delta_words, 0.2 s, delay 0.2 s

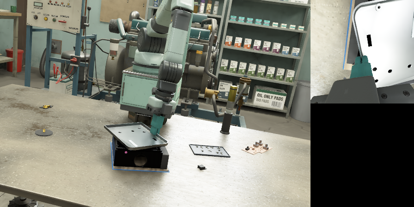R 55 409 1146, -11 99 -5, -85 -12 -52, 2. Camera 501, 4 26 97, 99 -14 0

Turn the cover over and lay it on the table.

R right 1 down 5 tipleft 1 close 2
